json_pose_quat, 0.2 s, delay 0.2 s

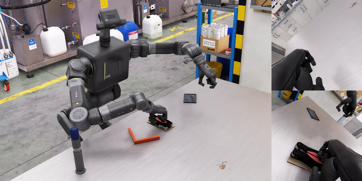R 480 -21 24, 3 13 -99, 16 98 14, 17, tips 17 25 107, 17 70 108, 7 44 74, -10 40 66, -21 39 59. L 565 302 133, 0 0 -100, -100 0 0, 21, tips 17 -21 107, 17 -72 107, 6 -43 74, -10 -40 66, -22 -39 60. Base. Camera 1511 -1185 973, -65 63 -44, 71 70 -5
{"right": {"position": [0.480, -0.021, 0.024], "rotation": [0.010, 0.080, 0.994, 0.068], "gripper": 0.017, "thumb": [0.017, 0.025, 0.107], "index": [0.017, 0.070, 0.108], "middle": [0.007, 0.044, 0.074], "ring": [-0.010, 0.040, 0.066], "little": [-0.021, 0.039, 0.059]}, "left": {"position": [0.565, 0.302, 0.133], "rotation": [0.001, -0.707, 0.707, -0.001], "gripper": 0.021, "thumb": [0.017, -0.021, 0.107], "index": [0.017, -0.072, 0.107], "middle": [0.006, -0.043, 0.074], "ring": [-0.010, -0.040, 0.066], "little": [-0.022, -0.039, 0.060]}, "base": [0.000, 0.000, 0.000]}

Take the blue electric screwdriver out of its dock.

{"right": {"position": [0.480, -0.021, 0.048], "middle": [0.007, 0.044, 0.073], "little": [-0.021, 0.039, 0.058]}, "left": {"gripper": 0.022, "little": [-0.022, -0.039, 0.059]}}
